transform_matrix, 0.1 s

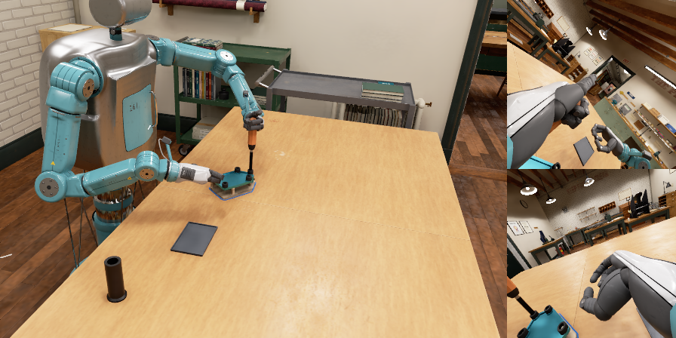R 470 -140 140, 35 83 -44, 93 -36 6, 4, tips 18 33 106, 18 61 108, 6 43 74. L 492 39 243, -43 -90 7, -90 43 -2, 0, tips 66 -95 80, 23 -37 61, 5 -35 58. Base. Camera 862 -1297 783, -21 87 -45, 97 25 4
right matrix: 0.103 0.932 0.347 0.470 0.431 -0.357 0.829 -0.140 0.896 0.064 -0.439 0.140; gripper: 0.004; thumb: 0.018 0.033 0.106; index: 0.018 0.061 0.108; middle: 0.006 0.043 0.074
left matrix: 0.017 -0.904 -0.427 0.492 0.071 0.427 -0.901 0.039 0.997 -0.016 0.071 0.243; gripper: 0.000; thumb: 0.066 -0.095 0.080; index: 0.023 -0.037 0.061; middle: 0.005 -0.035 0.058
base: 0.000 0.000 0.000

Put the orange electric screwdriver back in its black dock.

right matrix: 0.104 0.932 0.347 0.471 0.431 -0.357 0.829 -0.142 0.896 0.064 -0.439 0.140; gripper: 0.005; index: 0.018 0.060 0.108
left matrix: 0.029 -0.904 -0.425 0.492 0.079 0.426 -0.901 0.039 0.996 -0.007 0.084 0.239; thumb: 0.065 -0.096 0.080; index: 0.022 -0.040 0.059; middle: 0.005 -0.039 0.054
